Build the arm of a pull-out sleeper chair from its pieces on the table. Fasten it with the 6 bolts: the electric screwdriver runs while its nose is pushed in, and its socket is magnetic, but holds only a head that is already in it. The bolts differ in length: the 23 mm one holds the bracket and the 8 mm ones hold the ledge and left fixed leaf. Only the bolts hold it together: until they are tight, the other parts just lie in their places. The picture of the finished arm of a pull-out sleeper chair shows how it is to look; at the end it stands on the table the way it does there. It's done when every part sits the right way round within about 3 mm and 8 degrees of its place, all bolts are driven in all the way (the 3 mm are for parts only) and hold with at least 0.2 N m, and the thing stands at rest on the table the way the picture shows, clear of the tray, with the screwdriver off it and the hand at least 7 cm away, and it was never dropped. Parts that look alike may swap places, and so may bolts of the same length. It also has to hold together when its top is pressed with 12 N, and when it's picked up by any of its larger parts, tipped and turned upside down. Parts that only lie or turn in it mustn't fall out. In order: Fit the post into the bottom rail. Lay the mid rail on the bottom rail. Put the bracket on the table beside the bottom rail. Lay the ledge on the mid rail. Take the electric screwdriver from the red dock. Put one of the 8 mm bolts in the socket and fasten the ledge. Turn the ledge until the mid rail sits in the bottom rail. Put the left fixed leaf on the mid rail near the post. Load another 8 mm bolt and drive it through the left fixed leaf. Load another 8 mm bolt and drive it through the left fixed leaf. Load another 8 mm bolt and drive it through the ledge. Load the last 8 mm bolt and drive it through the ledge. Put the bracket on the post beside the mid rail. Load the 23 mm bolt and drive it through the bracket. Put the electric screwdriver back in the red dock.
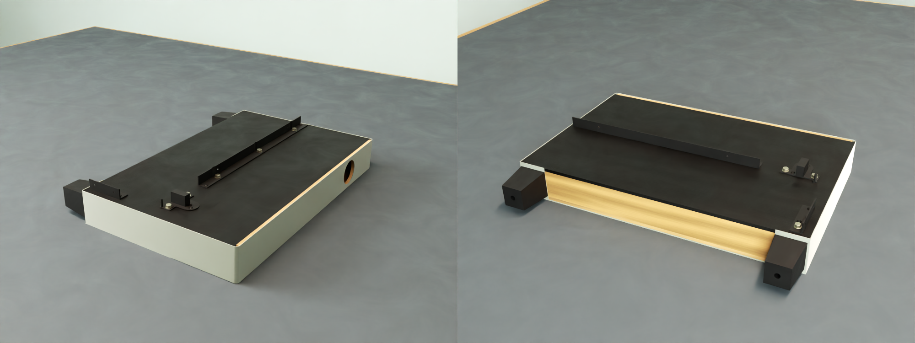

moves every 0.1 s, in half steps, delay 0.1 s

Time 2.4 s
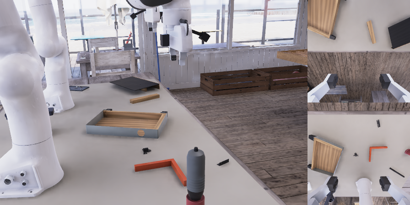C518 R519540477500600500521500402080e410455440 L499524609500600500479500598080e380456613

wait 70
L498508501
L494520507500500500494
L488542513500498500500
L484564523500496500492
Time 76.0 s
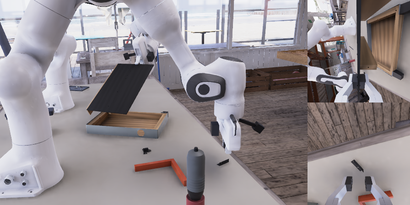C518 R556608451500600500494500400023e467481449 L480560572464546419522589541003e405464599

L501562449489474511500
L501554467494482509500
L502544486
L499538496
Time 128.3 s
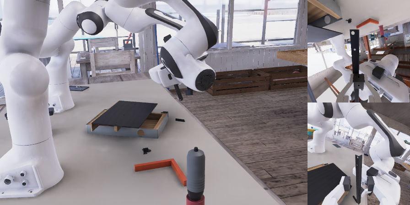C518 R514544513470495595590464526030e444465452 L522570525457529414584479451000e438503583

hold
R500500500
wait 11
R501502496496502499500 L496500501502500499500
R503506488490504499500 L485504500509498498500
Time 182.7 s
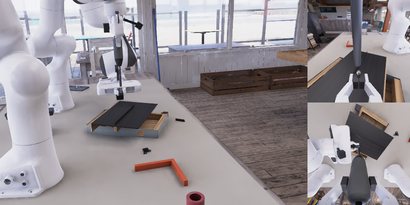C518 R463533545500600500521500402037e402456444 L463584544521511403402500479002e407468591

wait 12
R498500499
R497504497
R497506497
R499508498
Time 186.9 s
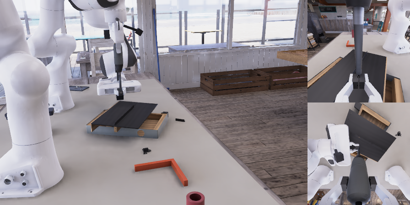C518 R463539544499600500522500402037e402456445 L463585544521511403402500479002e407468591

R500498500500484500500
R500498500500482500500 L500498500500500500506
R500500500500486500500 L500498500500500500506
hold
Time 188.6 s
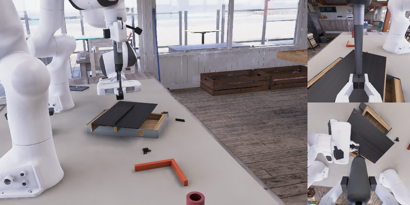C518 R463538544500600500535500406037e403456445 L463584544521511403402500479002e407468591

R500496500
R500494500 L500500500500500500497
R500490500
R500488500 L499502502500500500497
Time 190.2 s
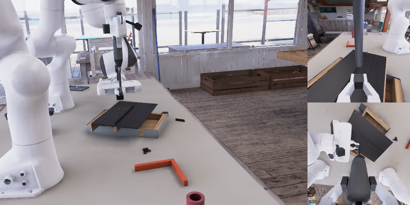C518 R463534544500600500535500406037e402456444 L463585544521510403402500479000e407468591

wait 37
R501498498
R503496490 L498498508
R503494480 L496498515502500501500
R507500467500492500500 L504504516510504503500
R509510453500482500500 L512510509522512504500
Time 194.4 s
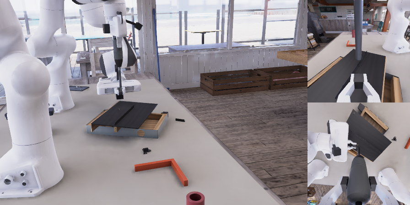C518 R463533541500600500535500406037e400456443 L462585546521512403402500479000e407467592

R510528447500464500500 L527514493538518506500
R509546451498448499500 L537520477549522509500e477494486
R510558453498440499500 L542522468551524510500
R508558456500440500500 L539524471547520509500
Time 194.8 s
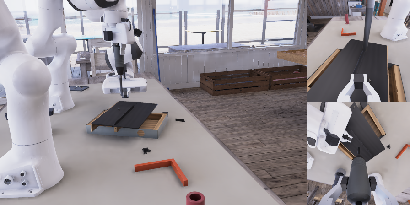C518 R465541531500600499562500422037e397456438 L468588544506539408400498493000e404466592

R505550466500456500500 L526528480532514504500
R503544480500474500500 L511532489516506500500
R502530492500488500500 L503528497508502500500
R501518498 L501516498
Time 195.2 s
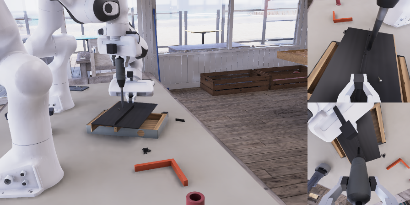C518 R466551525499600500581500442037e398456437 L473593541496555417400496502000e405469585

L500508500
R500500500
hold
hold
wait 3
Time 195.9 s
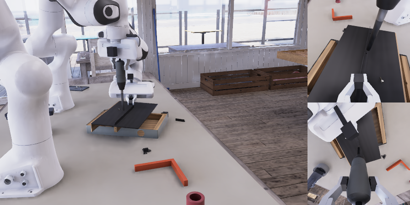C518 R467553525499600500582500443037e399456438 L473595540496556418400496502000e406470584

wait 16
R500500500 L500502500
R502502501 L500504500
R502504501 L500506500498498499500
R502506501 L500508500
R502506501 L500508500500500500500
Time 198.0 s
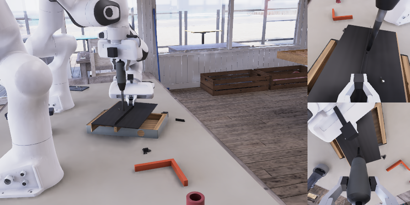C518 R467554525499600500582500443037e400456438 L473596540497556417400496501000e406470583

R500506500 L500506500
R500502500 L500504500
R500500500 L500504500
L501504498
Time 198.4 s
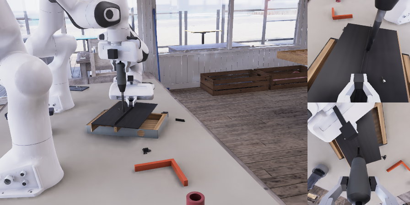C518 R467556525499600500582500443037e400456439 L473598541497556417400496501000e407471583

hold
hold
hold
L500502500
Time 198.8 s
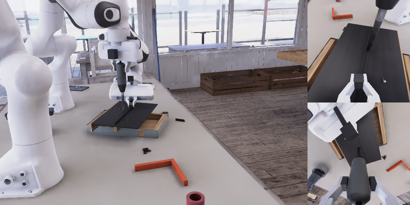C518 R467556525499600500582500443037e400456439 L473598540497556417400496501000e407471582

hold
hold
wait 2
R500500500
R500502500
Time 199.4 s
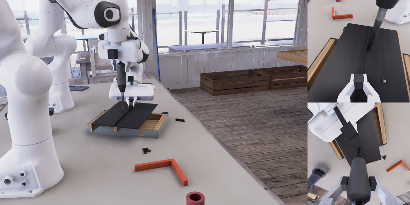C518 R467556525499600500582500443037e400456439 L473598540497556417400496501000e407471582

hold
R500500500
R500502500
hold
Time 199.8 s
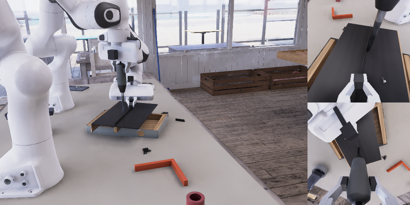C518 R467556525499600500582500443037e400456439 L473598540497556417400496501000e407472582

R500502500
hold
R500502500
hold
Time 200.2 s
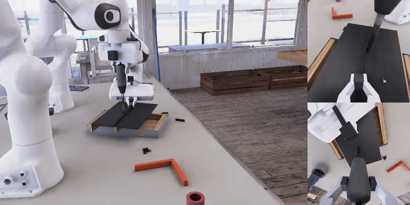C518 R467557525499600500582500443037e401456439 L473598540497556417400496501000e407472582

R500502500
hold
R500502500
R500502500
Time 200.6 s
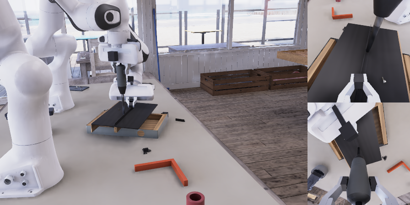C518 R467558525499600500582500443037e401456440 L473598540497556417400496501000e407472582

hold
R500500500
R500500500
R500502500
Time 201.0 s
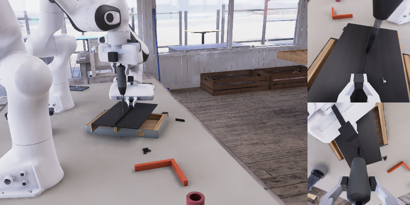C518 R467559525499600500582500443037e401455440 L473598540497556417400496501000e407472582

R500502500
hold
hold
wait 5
R500492500
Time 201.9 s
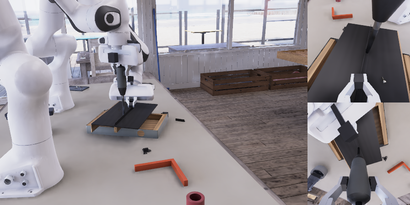C518 R467559525499600500582500443037e402455440 L473598540497556417400496501000e407472582

R500486500
R500476500
R500468500
R500462500
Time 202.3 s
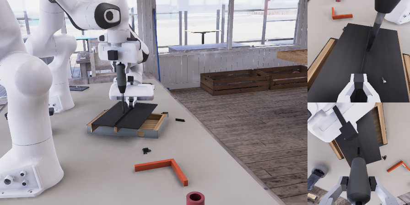C518 R467557525499600500582500443037e401456439 L473598540497556417400496501000e407472582

R500464500
R500472500
R500482500
hold
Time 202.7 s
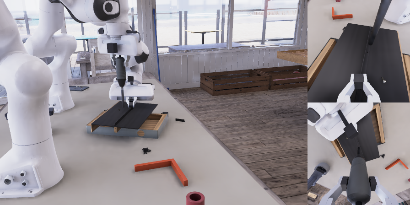C518 R467550525499600500582500443037e398456437 L473598540497556417400496501000e407472582

hold
hold
hold
hold
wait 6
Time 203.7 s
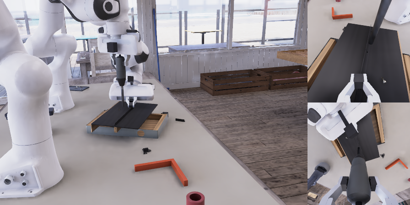C518 R467549525499600500582500443037e398456437 L473598540497556417400496501000e407472582

hold
hold
hold
hold
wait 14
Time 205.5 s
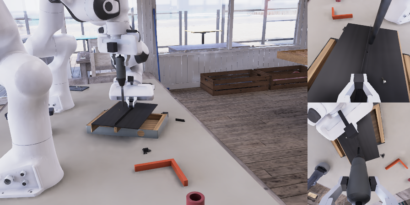C518 R467549525499600500582500443037e398456437 L473598540497556417400496501000e407472582

hold
hold
hold
hold
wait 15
